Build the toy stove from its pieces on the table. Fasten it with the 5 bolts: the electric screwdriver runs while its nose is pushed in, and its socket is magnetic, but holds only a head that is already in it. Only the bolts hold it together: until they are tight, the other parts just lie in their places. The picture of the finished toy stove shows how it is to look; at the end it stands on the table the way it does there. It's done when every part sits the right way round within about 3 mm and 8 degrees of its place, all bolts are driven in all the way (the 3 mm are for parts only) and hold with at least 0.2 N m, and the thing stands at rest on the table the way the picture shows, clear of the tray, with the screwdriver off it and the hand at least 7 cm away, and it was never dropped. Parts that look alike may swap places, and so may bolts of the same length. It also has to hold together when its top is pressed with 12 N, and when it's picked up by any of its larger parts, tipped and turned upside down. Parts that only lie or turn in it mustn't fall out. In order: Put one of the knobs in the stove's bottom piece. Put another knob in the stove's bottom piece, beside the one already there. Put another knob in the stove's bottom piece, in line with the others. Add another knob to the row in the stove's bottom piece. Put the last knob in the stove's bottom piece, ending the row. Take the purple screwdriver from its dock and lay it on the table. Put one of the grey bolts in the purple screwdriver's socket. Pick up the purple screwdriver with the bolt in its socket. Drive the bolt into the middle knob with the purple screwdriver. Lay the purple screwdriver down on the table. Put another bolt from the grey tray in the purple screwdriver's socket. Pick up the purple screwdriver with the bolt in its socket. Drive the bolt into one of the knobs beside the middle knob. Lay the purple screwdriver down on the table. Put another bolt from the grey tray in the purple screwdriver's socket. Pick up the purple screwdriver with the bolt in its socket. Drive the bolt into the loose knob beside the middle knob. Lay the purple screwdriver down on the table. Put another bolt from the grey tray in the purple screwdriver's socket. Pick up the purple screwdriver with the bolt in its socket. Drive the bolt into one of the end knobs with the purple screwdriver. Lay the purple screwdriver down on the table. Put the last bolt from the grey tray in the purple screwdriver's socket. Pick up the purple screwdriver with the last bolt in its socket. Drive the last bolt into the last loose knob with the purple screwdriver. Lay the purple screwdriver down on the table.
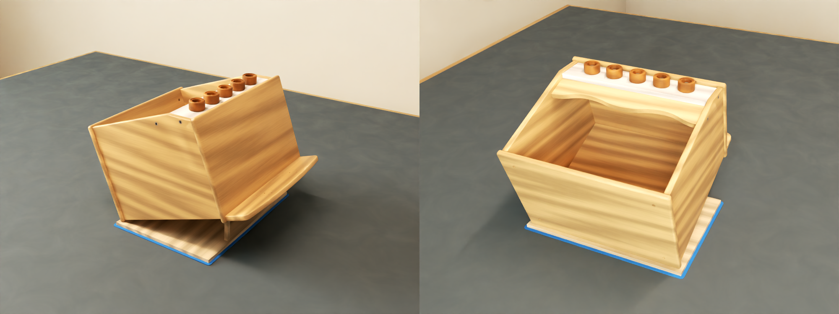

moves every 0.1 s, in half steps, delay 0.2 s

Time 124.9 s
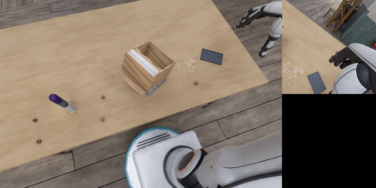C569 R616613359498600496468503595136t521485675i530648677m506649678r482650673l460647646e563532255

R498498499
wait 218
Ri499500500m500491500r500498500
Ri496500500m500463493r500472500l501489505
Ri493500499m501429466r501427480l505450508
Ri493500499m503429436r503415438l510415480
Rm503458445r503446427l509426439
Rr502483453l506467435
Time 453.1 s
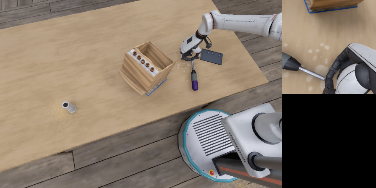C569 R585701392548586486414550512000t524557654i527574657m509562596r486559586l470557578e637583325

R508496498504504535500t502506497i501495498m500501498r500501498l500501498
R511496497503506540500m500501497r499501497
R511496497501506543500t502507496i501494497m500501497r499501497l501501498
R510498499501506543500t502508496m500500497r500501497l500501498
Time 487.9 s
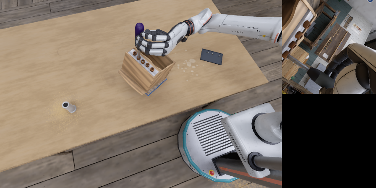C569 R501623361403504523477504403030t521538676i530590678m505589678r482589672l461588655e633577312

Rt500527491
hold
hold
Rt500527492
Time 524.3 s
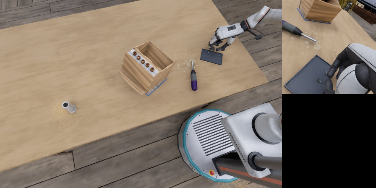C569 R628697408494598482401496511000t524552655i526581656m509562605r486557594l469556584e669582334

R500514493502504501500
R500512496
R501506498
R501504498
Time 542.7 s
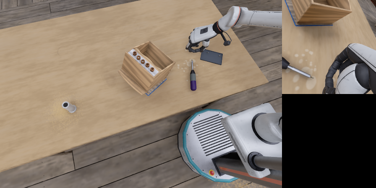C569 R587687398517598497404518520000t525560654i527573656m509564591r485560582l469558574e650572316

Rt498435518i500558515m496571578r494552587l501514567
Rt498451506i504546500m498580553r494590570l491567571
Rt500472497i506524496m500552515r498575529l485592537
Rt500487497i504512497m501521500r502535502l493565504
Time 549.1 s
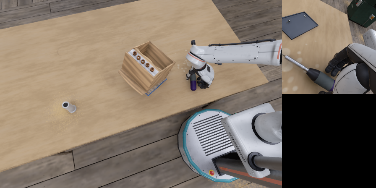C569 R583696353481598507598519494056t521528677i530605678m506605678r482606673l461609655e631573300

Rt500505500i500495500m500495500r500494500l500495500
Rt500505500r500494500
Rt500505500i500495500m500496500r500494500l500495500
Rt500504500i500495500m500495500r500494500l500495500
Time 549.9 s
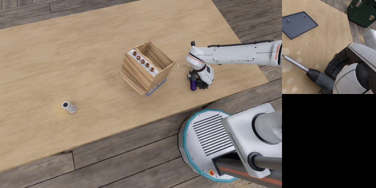C569 R583697353482598508598518493041t521535677i529599678m506596678r482595673l461600655e630573301

Ri500495500m500495500r500499499l500494500
Ri500494500m500495500l500494500
Ri500494500m500501500l501494500
Ri500494500m500501500l501494500
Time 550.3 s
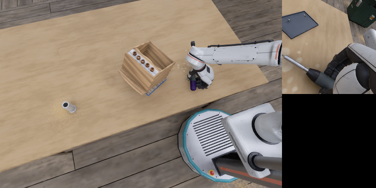C569 R583697353482598508598519494035t521535677i530593678m506590678r482589673l460594655e630573301

Rt500506499i500498499m500498499l500497500
Rt501517496i500493497m500495498r500499500
Rt502527493i500488496m500492498r500498500
Rt503530491i499485495m500492497r500497499
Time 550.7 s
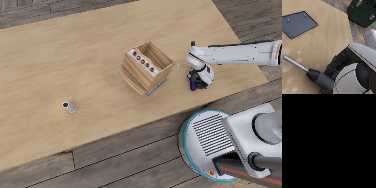C569 R583697353482598508598519493034t521535677i530589679m506590678r482590672l461586655e631573301

Rm500491497
Ri499484495r501496499
Rt502528492r501497499
hold
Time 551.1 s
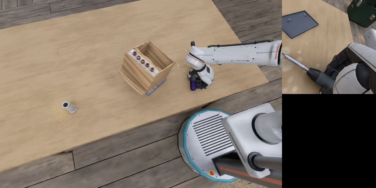C569 R583697353482598507598519494030t522538676i529589678m506590678r482589672l461587655e630573301

R503494499
R503488499
R503480499
R501472498
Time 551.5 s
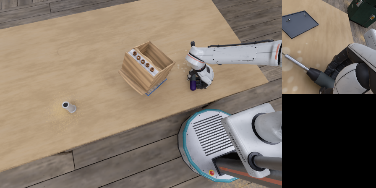C569 R583697353481598507598519494030t522538676i529590678m505589678r483589672l461587655e631573301

R501464498
R502462501t501527492
R502474501
hold
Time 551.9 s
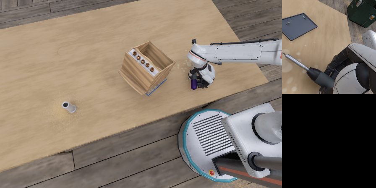C569 R583692353481598507598519494030t522539676i529590678m505589678r483589672l461587655e633571299

R501496498
Rt500527492
hold
R503496499
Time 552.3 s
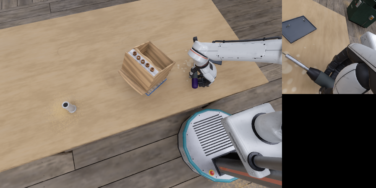C569 R583690353481598507598519494030t522539676i529590678m505589678r483589672l461587655e634571299

hold
Rm501490496
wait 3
R501488498
R498466499
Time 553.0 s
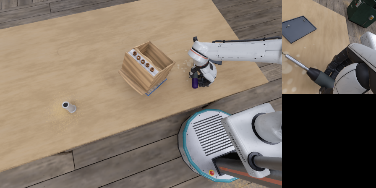C569 R583689353481598507598519494030t522539676i529590678m506589678r483589672l461587655e634571299

R491440499498502503500
R479418499494508510500
R469404500488514516500
R461400502483518520500t499527492
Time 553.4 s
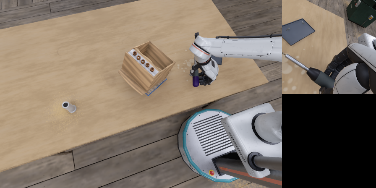C569 R581681353480598506597521492030t522539676i529590678m506589678r483589672l461587655e636569297

R454406502480522525500
R451410500477524528500
R449412499476526530500
R446414499474528533500
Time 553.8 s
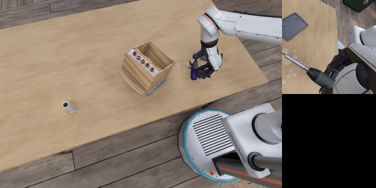C569 R571660353465593497590534474030t522539676i529590678m506589678r483589672l461587655e640568298

R442414499472530537500
R442420499470532536500
R439424499469532537500
R437428498470532540500
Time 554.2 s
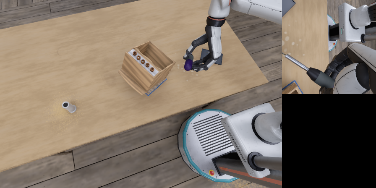C569 R561644353445583490575544451030t522539676i529590678m506589678r483589672l461587655e641568301

R437428496469534542500
R433428493468536544500
R432432492468536544500
R430436491468536544500
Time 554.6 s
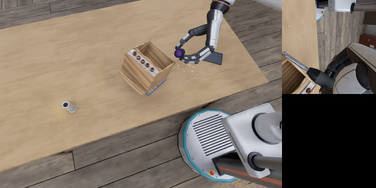C569 R544626352420560490543545422030t522539676i529590678m506589678r483589672l461587655e643569305

R428442490468538544500
R426446489467538545500
R431456490469536542500
R439472492472532537500
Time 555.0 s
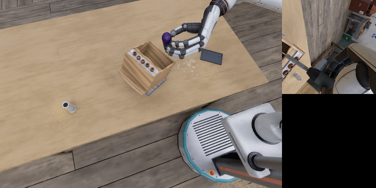C569 R527613350405533503507530405029t522539676i529590678m506589678r483589672l461587655e646567303

R447490490477526533500
R461518494485520524500
R474534496491512514500t499526492r500498500
R489538498
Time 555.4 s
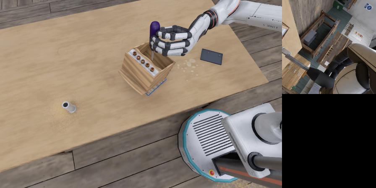C569 R514609349403511519481509402029t522539676i529590678m506589678r483589672l461587655e647566299

R501530498
R504514498r500497499
hold
Rt498526492
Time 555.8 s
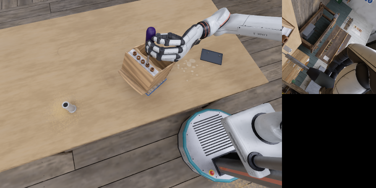C569 R511617349403508523478506403029t522539676i529590678m506589678r483589672l461587655e644567301

hold
hold
hold
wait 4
R504498500
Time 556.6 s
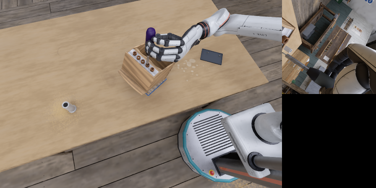C569 R511617349403508523478506403029t522539676i529590678m506589678r482588672l461587655e644567301

R508500503499500502500
R510504504501500503500
R509504501501500503500t498526493i500483495
R506506499
R504504500
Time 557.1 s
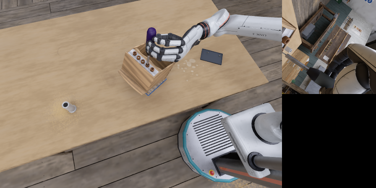C569 R512618349403507523478506403029t522539676i529590678m506589678r482588672l461587655e644567301

R503504502t498527492i499484495
R502500501
R496498500
R493496496
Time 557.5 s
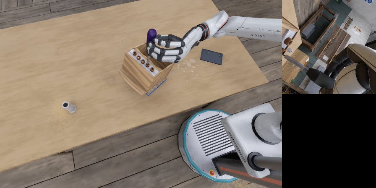C569 R512619350403507523478505403029t521538677i530589678m506589678r482588672l461587655e643568302

R495496492
R500496488
R505496489
R510496492t499527492
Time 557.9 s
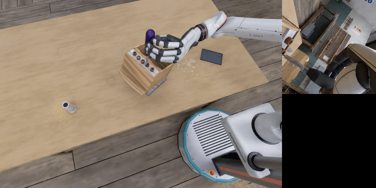C569 R511620349403507523478505403029t521538676i530589678m506589678r482588672l461587655e643568302

R512496496
R512496500
R511496505
R506496509
